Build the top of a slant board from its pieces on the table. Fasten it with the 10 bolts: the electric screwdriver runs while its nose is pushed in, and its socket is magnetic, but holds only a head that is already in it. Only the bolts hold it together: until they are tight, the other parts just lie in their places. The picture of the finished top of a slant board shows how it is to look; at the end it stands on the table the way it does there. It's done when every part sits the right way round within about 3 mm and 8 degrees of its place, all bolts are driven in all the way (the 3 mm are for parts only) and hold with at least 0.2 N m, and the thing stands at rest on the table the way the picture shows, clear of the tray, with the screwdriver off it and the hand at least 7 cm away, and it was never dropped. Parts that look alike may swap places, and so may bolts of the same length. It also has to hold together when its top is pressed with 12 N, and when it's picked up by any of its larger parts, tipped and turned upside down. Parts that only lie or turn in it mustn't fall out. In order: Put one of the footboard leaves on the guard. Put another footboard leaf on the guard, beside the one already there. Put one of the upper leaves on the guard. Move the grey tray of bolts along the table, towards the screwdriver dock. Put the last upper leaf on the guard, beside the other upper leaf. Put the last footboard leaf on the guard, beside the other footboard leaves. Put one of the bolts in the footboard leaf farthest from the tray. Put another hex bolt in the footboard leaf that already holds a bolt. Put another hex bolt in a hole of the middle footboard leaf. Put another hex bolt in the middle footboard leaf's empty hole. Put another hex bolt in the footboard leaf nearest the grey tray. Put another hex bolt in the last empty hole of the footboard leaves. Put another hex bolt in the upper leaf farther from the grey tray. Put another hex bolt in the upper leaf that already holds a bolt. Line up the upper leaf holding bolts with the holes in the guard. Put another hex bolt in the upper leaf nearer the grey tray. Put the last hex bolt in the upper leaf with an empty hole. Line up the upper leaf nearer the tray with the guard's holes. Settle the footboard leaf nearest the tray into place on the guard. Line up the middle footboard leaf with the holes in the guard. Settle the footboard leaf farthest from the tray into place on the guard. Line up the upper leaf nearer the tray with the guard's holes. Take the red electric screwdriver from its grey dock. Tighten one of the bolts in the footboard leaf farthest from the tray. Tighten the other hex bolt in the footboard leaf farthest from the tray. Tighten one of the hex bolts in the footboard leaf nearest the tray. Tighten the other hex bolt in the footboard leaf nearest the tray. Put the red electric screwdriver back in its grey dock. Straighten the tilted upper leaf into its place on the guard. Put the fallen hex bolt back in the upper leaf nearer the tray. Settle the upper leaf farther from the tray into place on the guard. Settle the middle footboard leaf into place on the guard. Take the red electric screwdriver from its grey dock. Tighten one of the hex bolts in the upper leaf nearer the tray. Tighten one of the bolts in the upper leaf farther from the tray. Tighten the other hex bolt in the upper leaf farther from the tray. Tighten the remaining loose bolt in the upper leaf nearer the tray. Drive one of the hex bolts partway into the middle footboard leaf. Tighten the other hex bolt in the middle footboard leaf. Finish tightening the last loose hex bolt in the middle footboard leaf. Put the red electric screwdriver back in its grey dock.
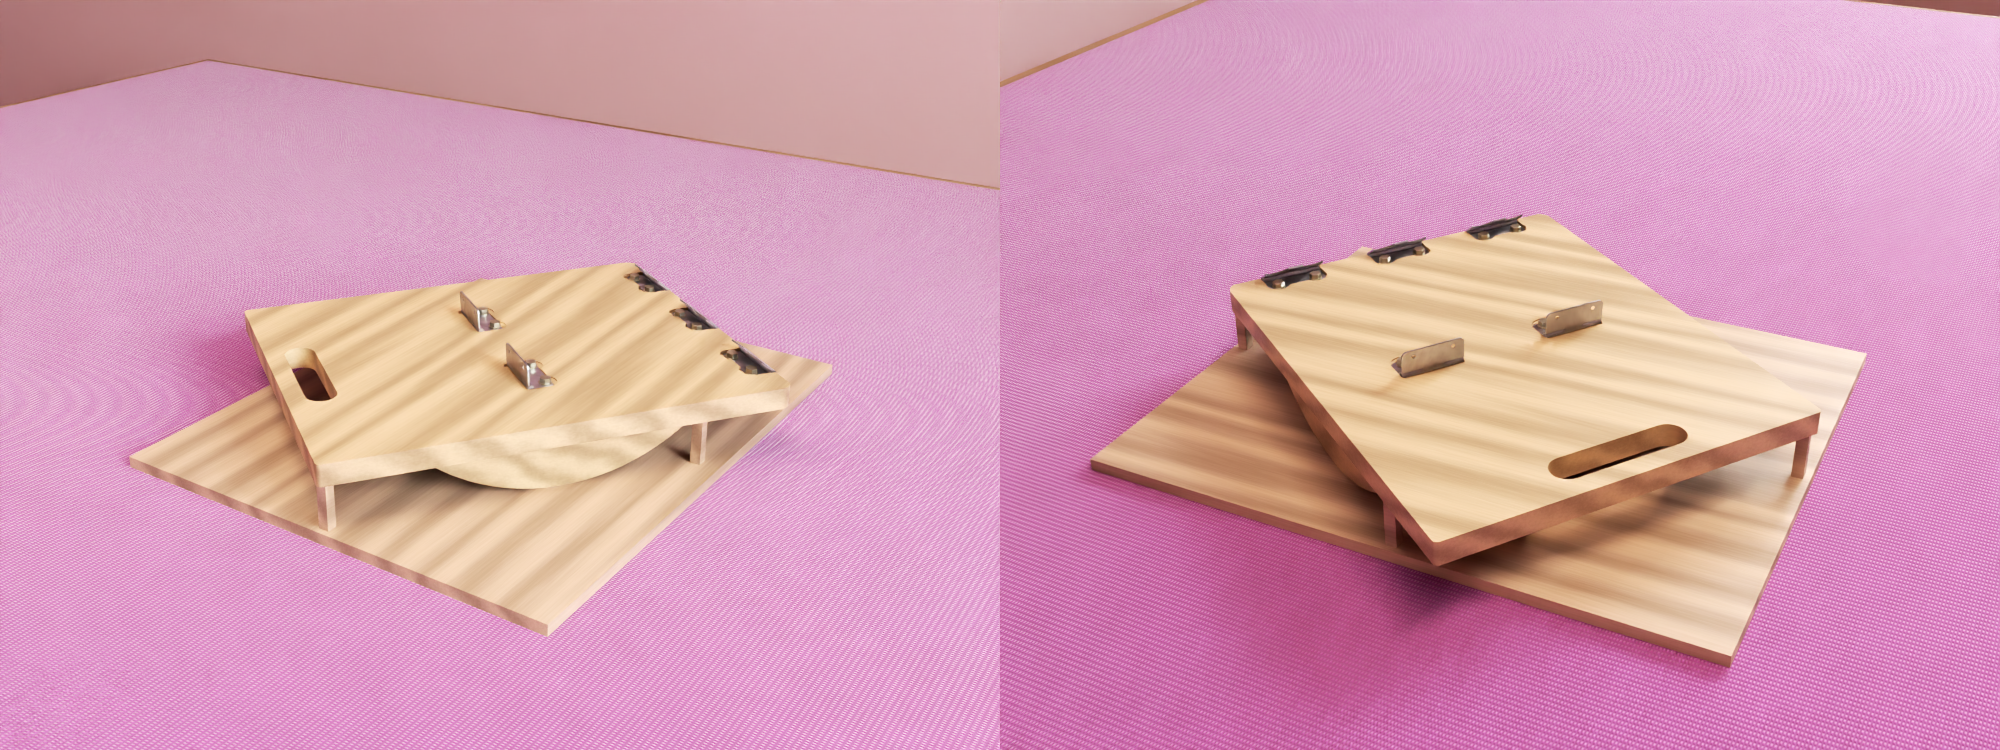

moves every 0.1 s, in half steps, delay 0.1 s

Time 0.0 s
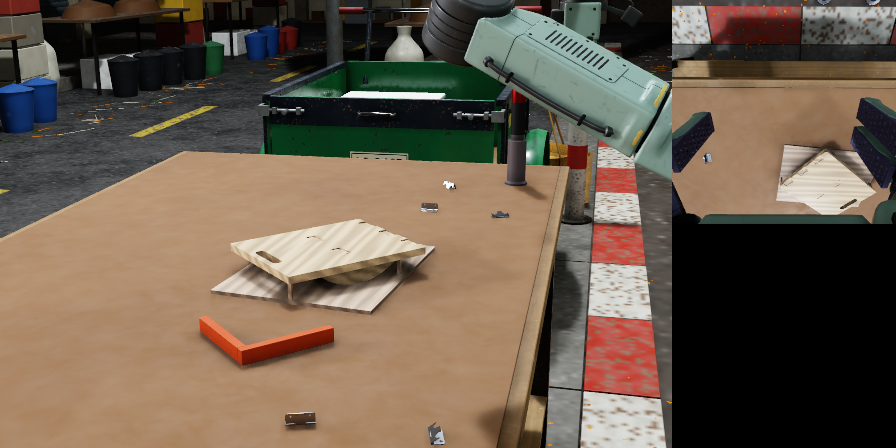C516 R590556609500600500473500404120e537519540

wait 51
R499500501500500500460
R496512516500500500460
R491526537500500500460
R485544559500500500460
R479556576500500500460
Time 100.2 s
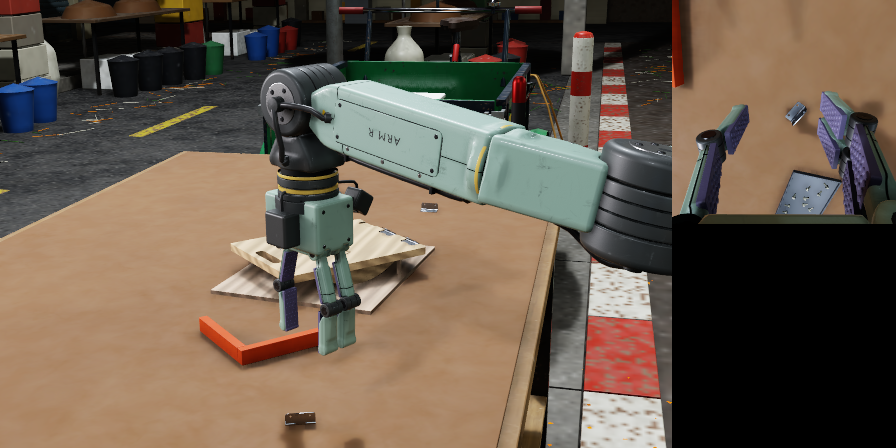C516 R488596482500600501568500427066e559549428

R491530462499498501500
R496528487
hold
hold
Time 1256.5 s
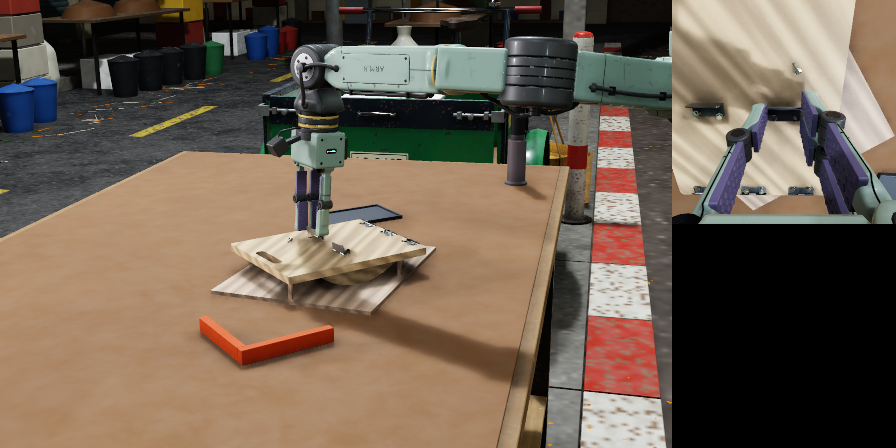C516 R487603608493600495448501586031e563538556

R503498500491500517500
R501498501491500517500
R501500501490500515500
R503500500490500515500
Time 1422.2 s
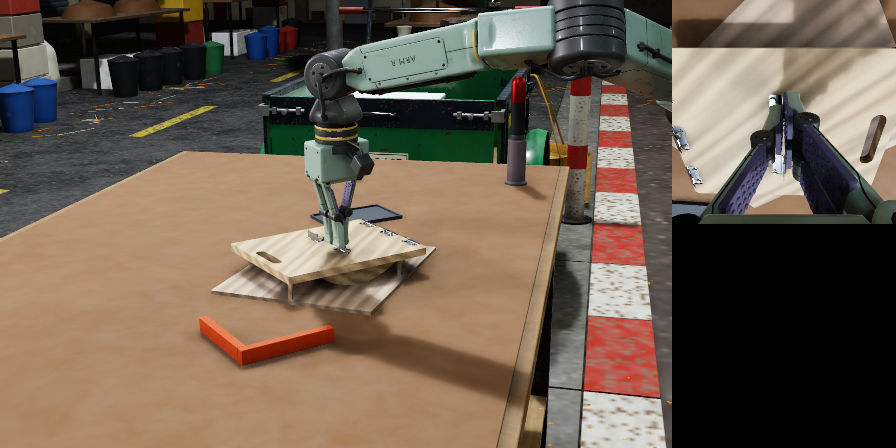C516 R496603589500600504414502449000e575525546

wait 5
R499500501
hold
hold
hold
hold
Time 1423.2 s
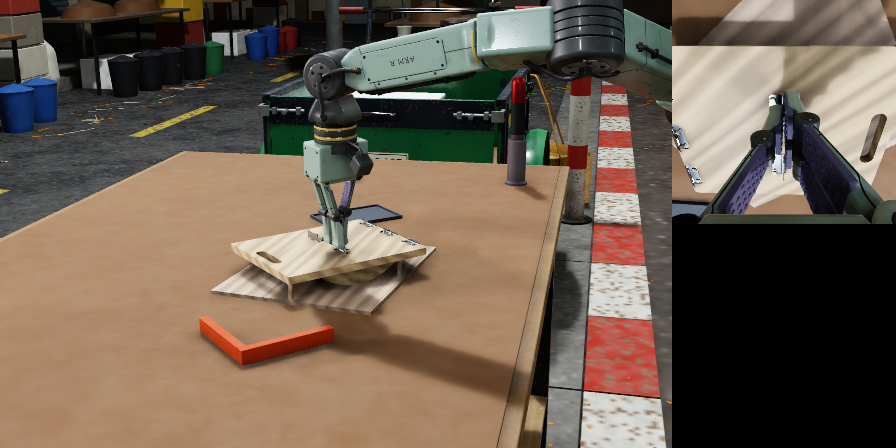C516 R496603590500600504414502449000e575525546

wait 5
R500504500
R497508500
R497508500
hold
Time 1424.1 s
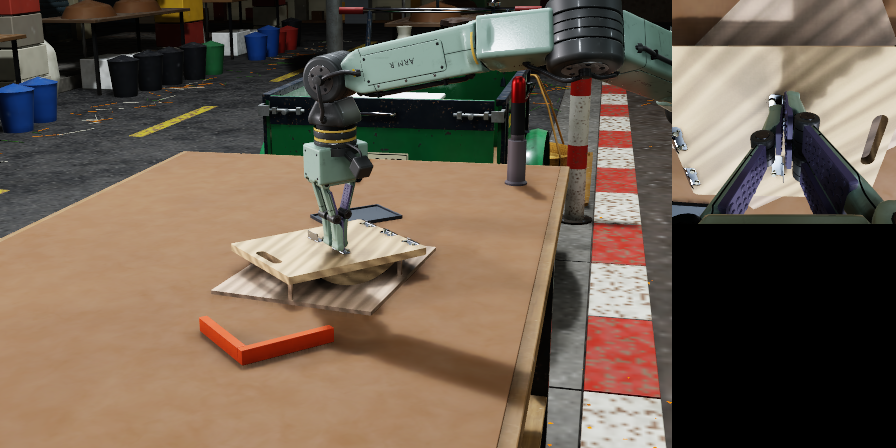C516 R496604590500600504414502449000e574526546

hold
hold
hold
hold
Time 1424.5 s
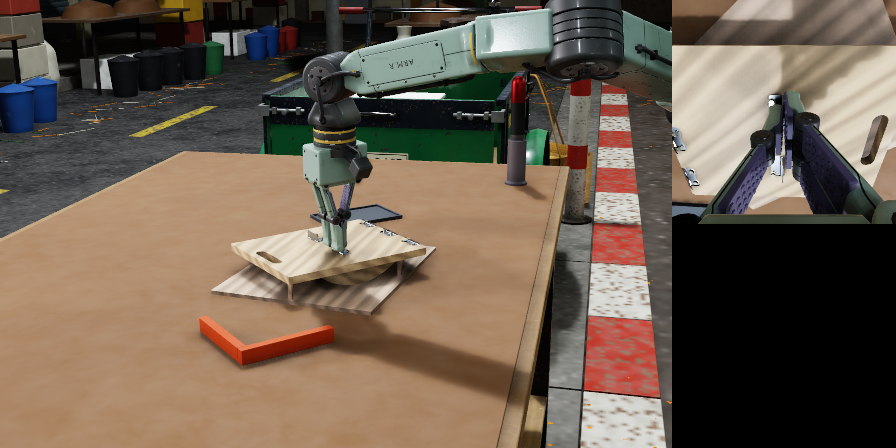C516 R496604590500600504414502449000e574526546

hold
hold
hold
R500500500
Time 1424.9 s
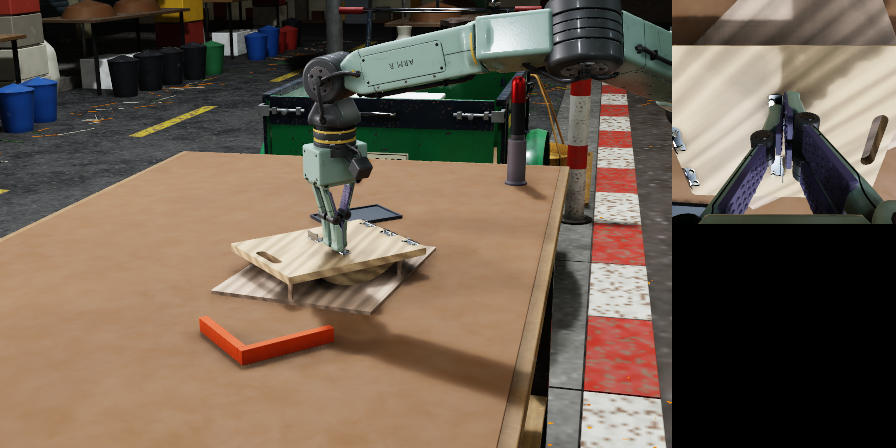C516 R496604590500600504414502449000e574526546

R501496499
R503494500
R503494500
hold
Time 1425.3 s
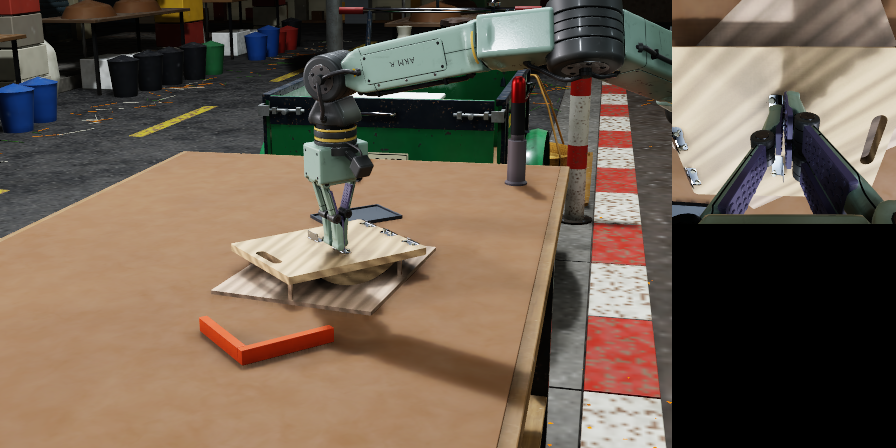C516 R496603590500600504414502449000e575525546

hold
hold
hold
hold
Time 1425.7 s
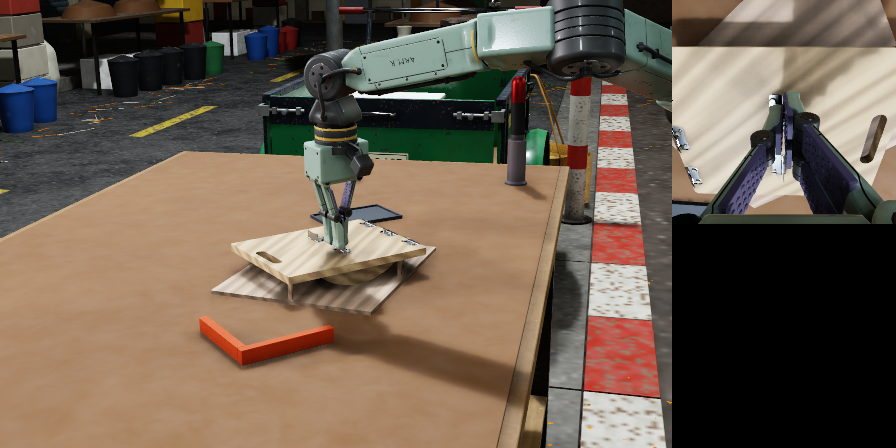C516 R496603590500600504414502449000e575525546

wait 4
R500498500501500499500
R500498500503500497500
hold
hold
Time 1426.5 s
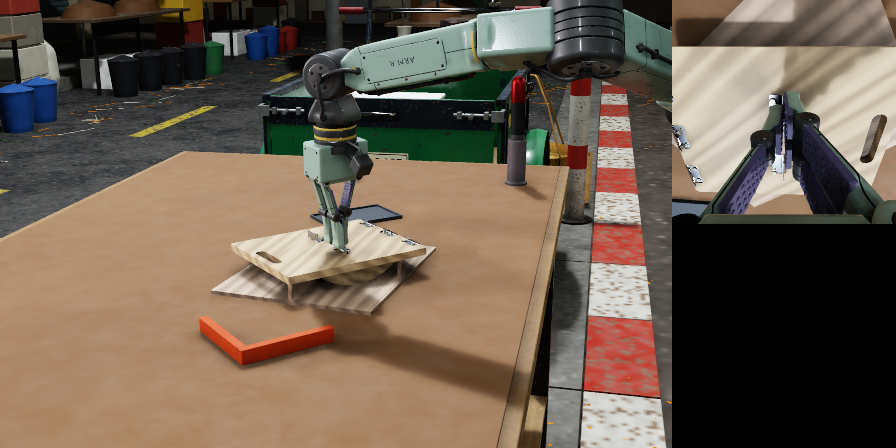C516 R496603590501600505414503449000e575526546

hold
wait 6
R499500499499500499500
R499500499497500497500
hold
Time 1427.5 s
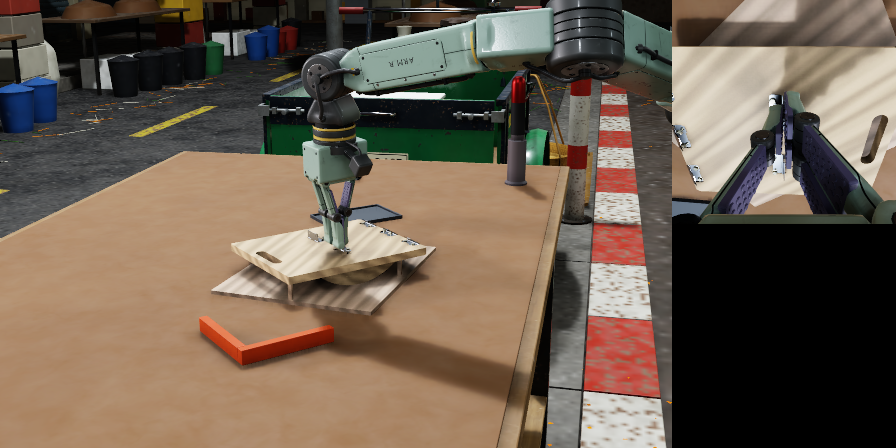C516 R496603589502600505414504449000e574526546

hold
hold
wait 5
R500500503501500501500
R500500503503500503500
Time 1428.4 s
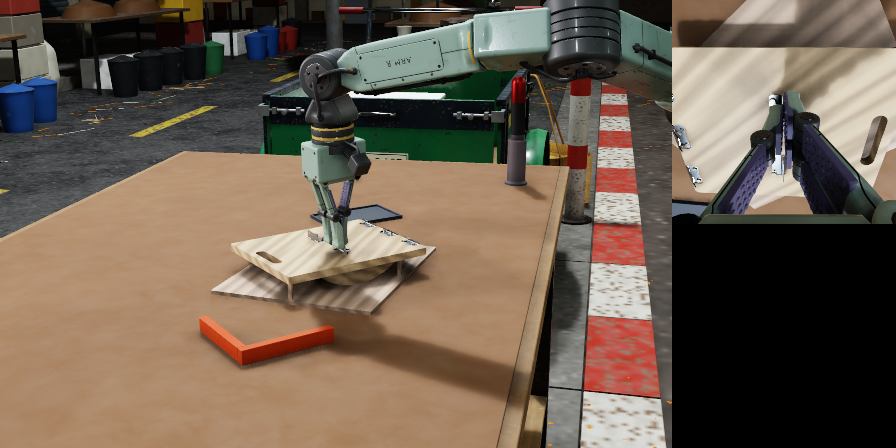C516 R496603589503600504414504449000e574526547

R501500501503500503500
hold
hold
hold
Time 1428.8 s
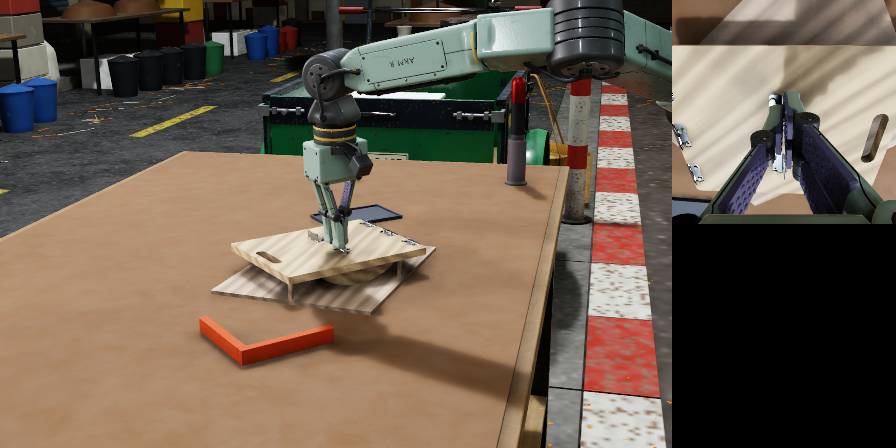C516 R496603590501600505414504449000e575526546

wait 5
R499500499497500500500
R499500499494500500500
R499500499496500499500
R500500500
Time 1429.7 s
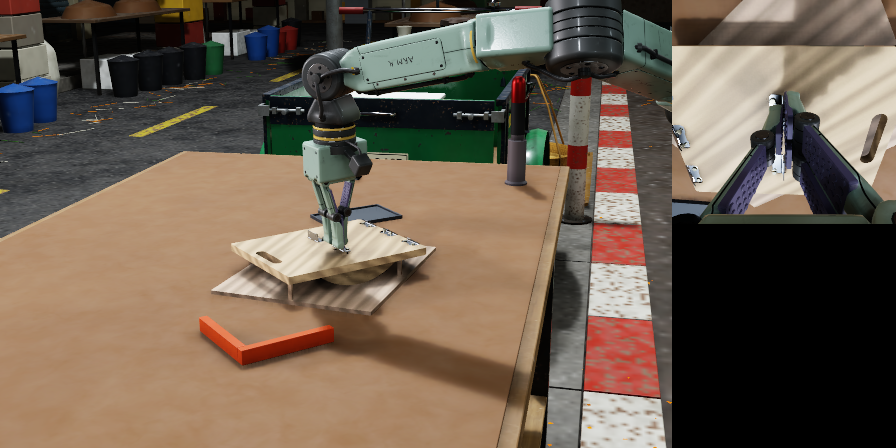C516 R496603590501600504414503449000e574525546

hold
hold
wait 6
R500500500503500500500
hold
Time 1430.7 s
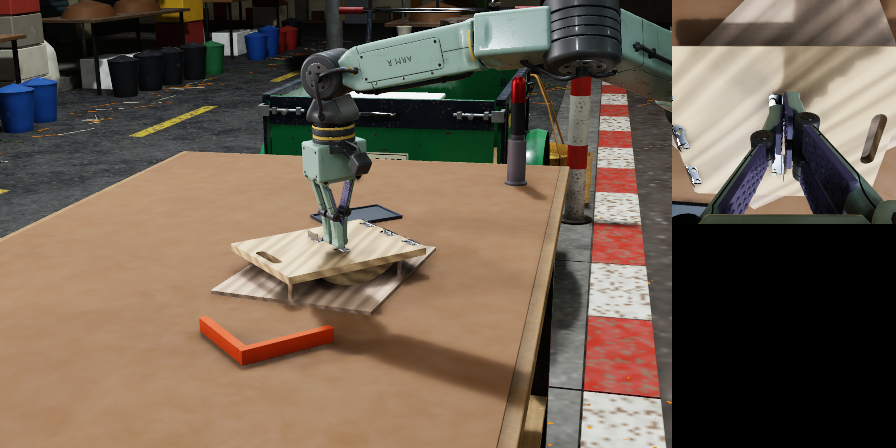C516 R496603590502600503414503449000e574525547

hold
hold
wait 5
R500504500
R501510499
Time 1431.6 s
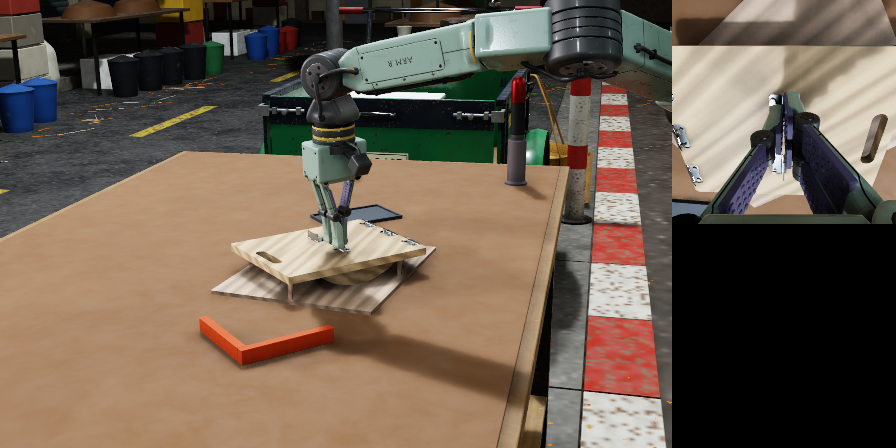C516 R496603590502600504414504449000e574526546

hold
hold
hold
hold
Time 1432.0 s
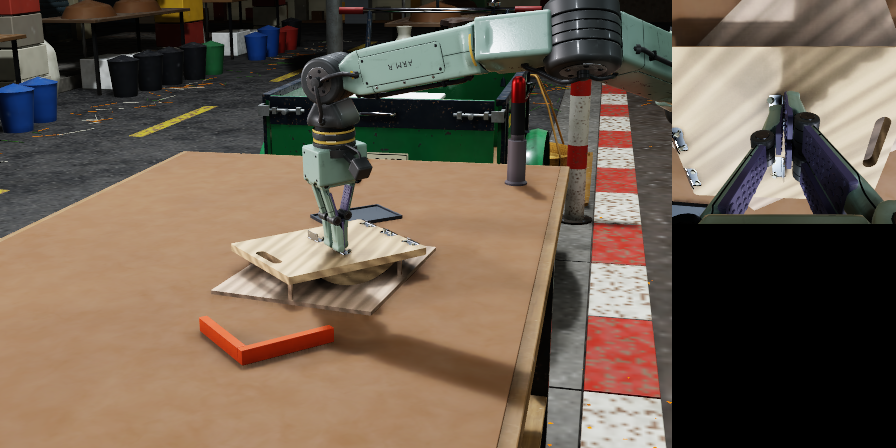C516 R496604590502600504414504449000e574526546

hold
hold
hold
hold
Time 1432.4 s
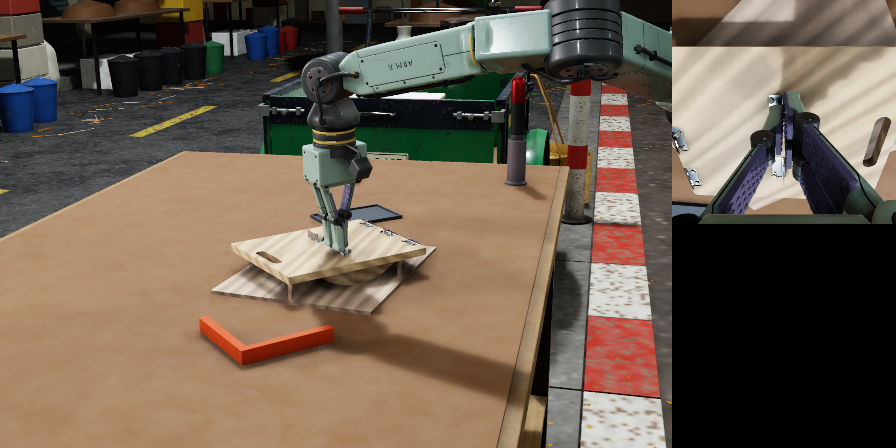C516 R496604590502600504414504449000e574526546

hold
R500498500
R500496500
R500494500
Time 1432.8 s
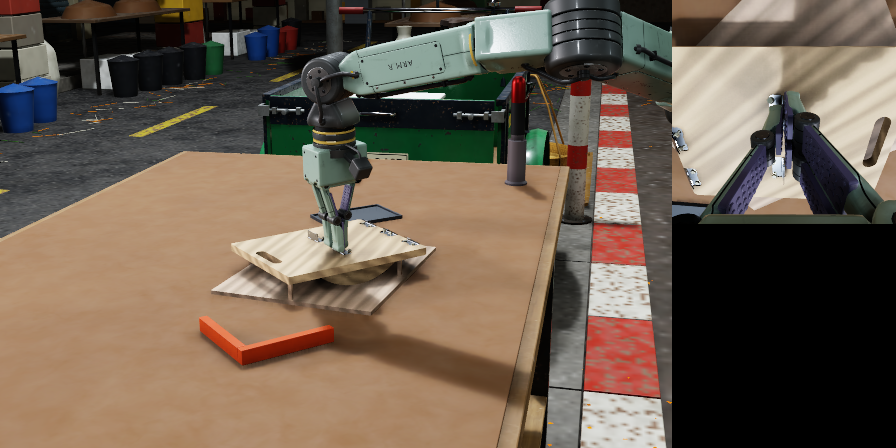C516 R496604590502600504414504449000e574526546

R500494497
hold
R500498500
hold
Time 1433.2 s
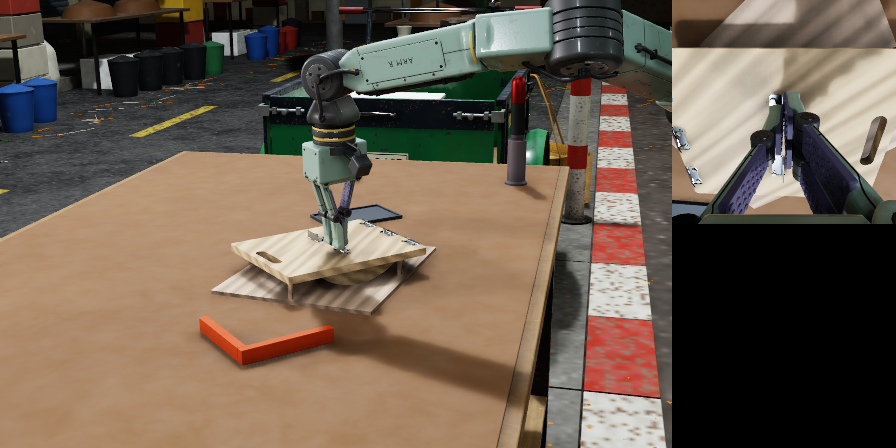C516 R496603589502600504414503449000e574526546

hold
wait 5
R499500501
hold
hold
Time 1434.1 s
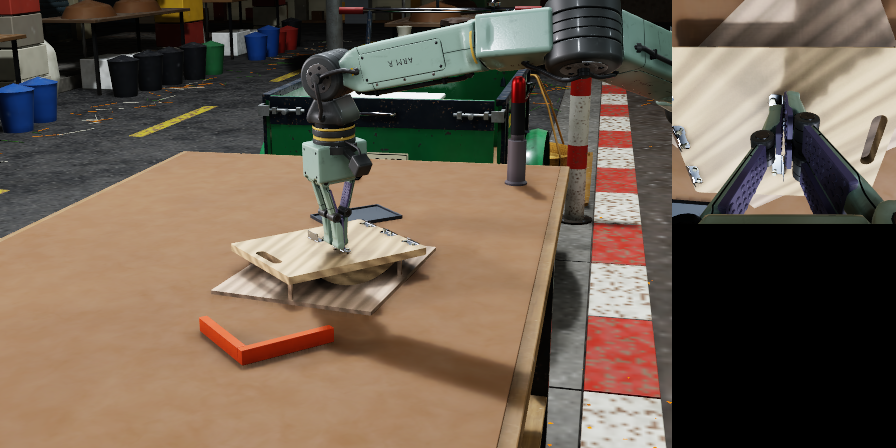C516 R496603590502600504414504449000e574526546

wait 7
R500504500
R501508501
hold
hold
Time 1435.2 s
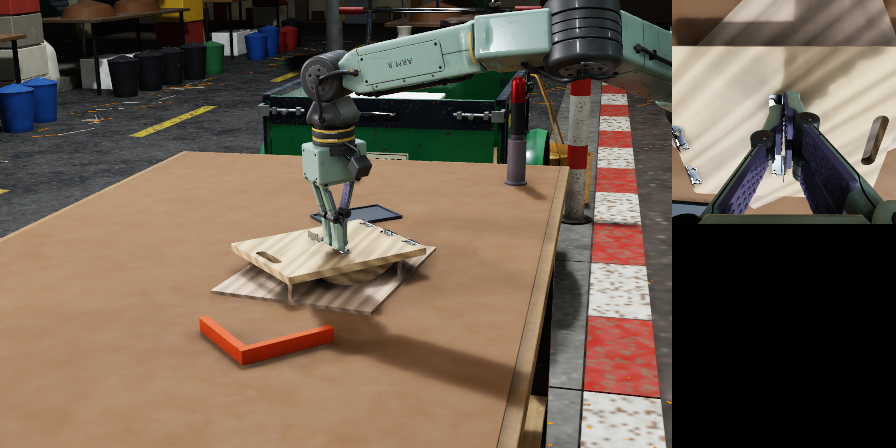C516 R496604590502600504414504449000e574526546

hold
hold
hold
hold
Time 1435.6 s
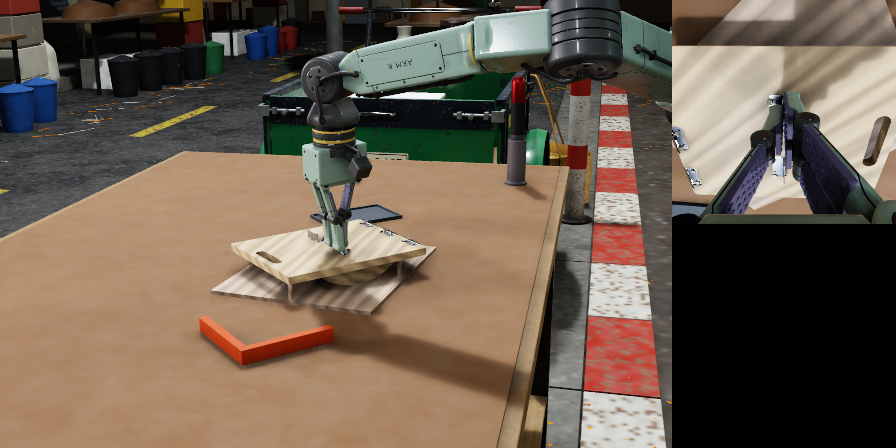C516 R496604590502600504414504449000e574526546

hold
hold
hold
hold
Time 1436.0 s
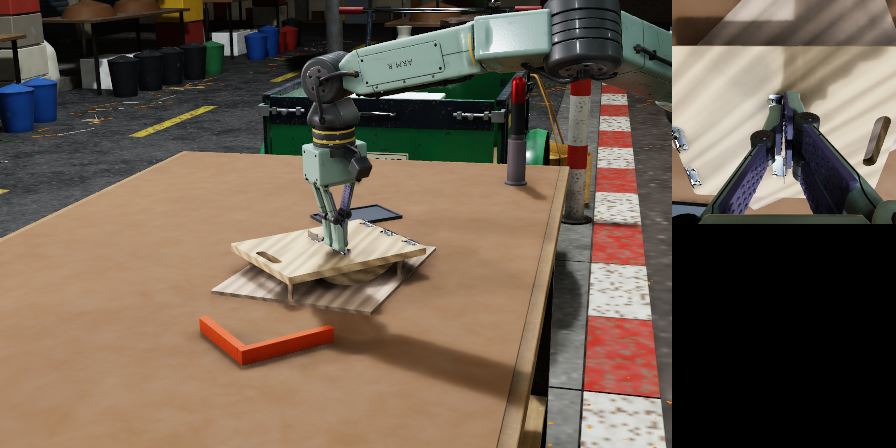C516 R496604590502600504414504449000e574526546

hold
hold
hold
hold
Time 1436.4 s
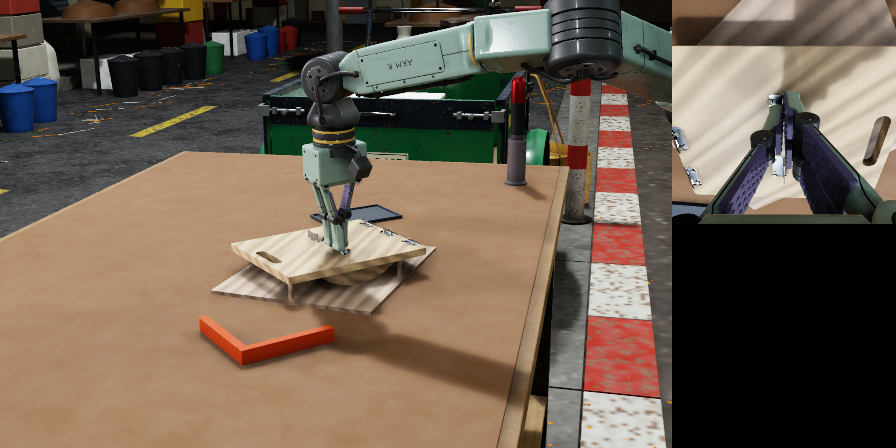C516 R496604590502600504414504449000e574526546

hold
hold
hold
hold
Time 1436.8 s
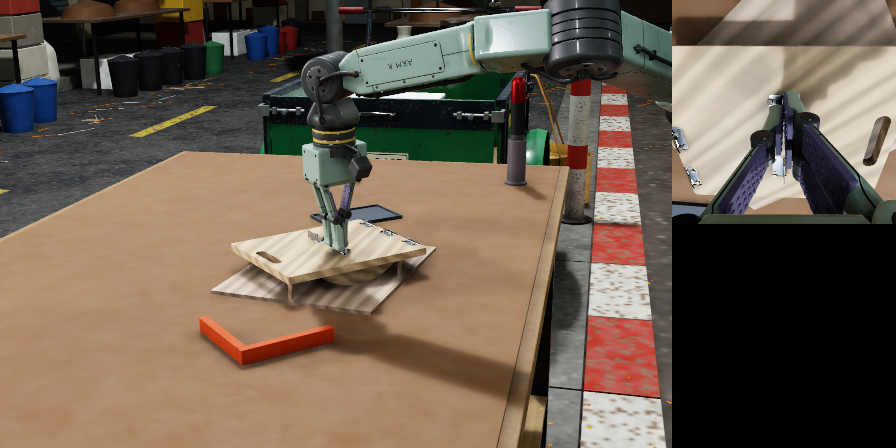C516 R496604590502600504414504449000e574526546

hold
hold
hold
hold
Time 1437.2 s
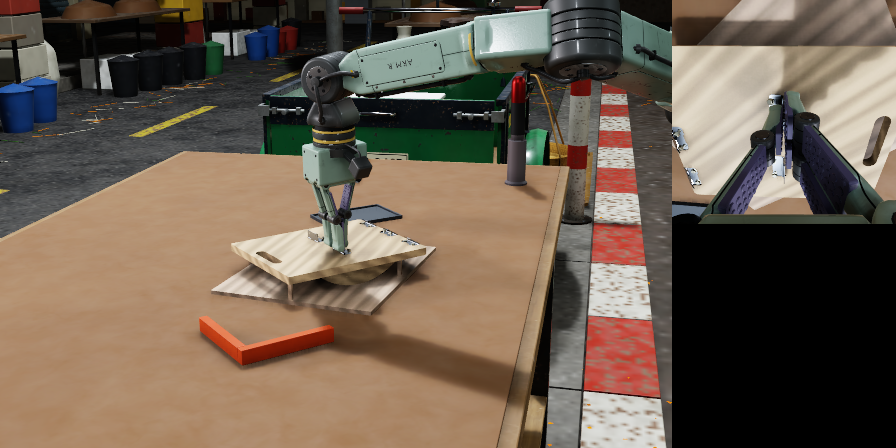C516 R496604590502600504414504449000e574526546

hold
hold
hold
hold
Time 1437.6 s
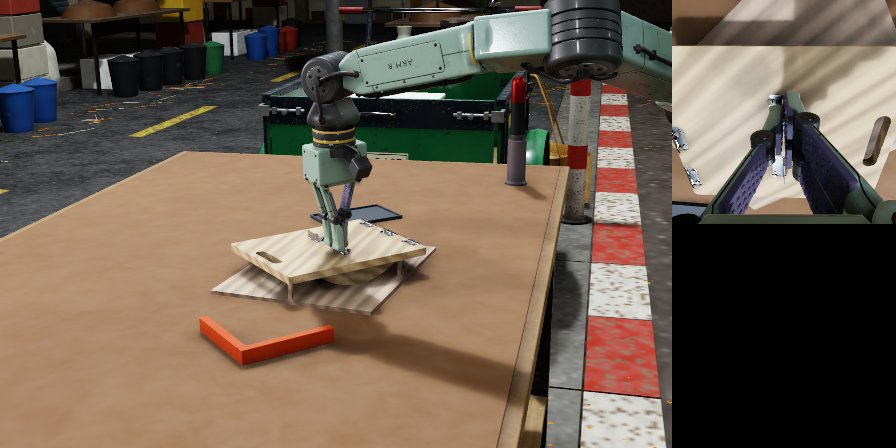C516 R496604590502600504414504449000e574526546

hold
hold
hold
hold
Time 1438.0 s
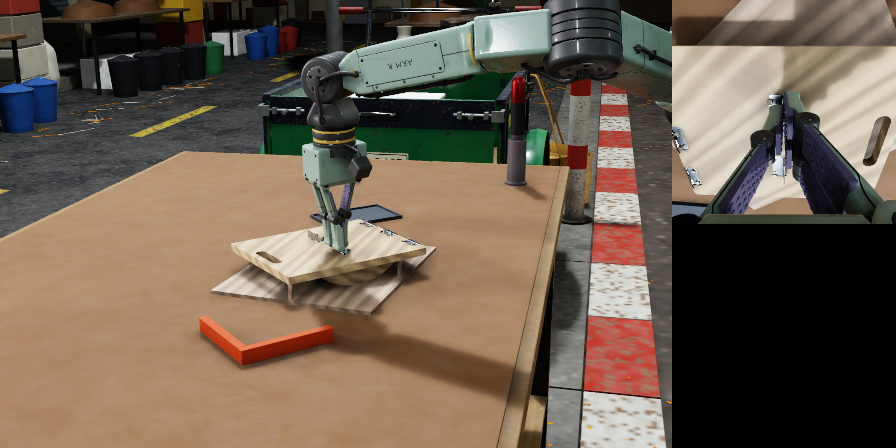C516 R496604590502600504414504449000e574526546

hold
hold
hold
hold
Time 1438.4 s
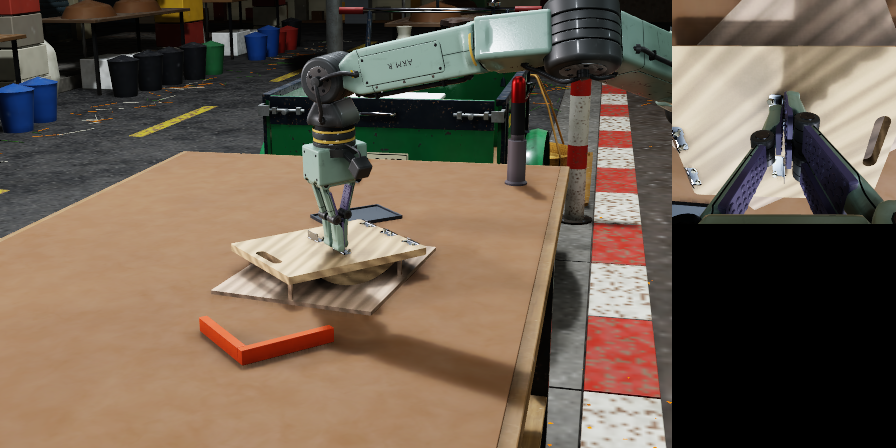C516 R496604590502600504414504449000e574526546

hold
hold
hold
hold
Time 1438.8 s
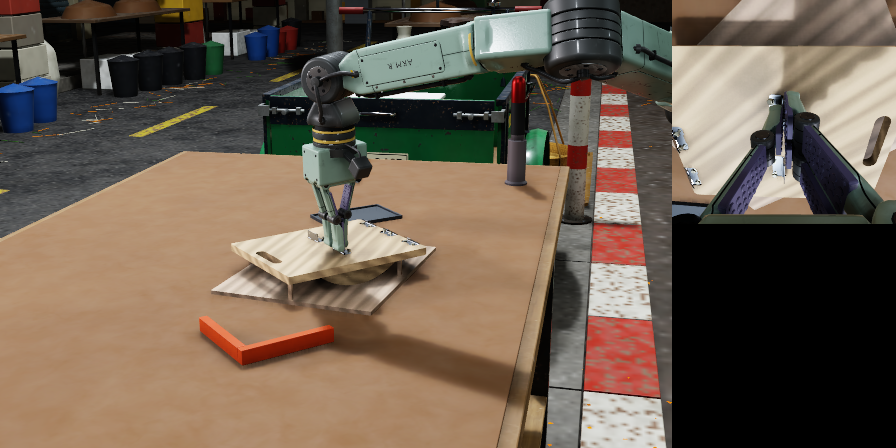C516 R496604590502600504414504449000e574526546

hold
hold
hold
hold
